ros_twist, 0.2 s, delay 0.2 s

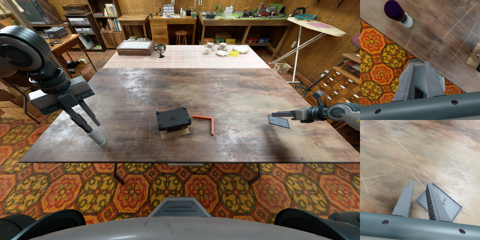R 615 -577 842, 65 21 -73, 26 -96 -5, 29. L 407 330 1009, 0 0 -100, 70 -71 0, 22. Base. Head 0 50. Camera 130 -1 1366, 64 0 -77, 0 -100 0

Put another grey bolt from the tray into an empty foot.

right_twist: {linear: {x: -0.006, y: -0.090, z: -0.054}, angular: {x: -0.01, y: -0.09, z: -0.23}}
right_gripper: {position: 0.029}
left_twist: {linear: {x: 0.000, y: 0.000, z: 0.000}, angular: {x: 0.00, y: 0.00, z: 0.00}}
left_gripper: {position: 0.022}
cmd_vel: {linear: {x: 0.000, y: 0.000}, angular: {z: 0.00}}
head: {pan: 0.00, tilt: 0.00}
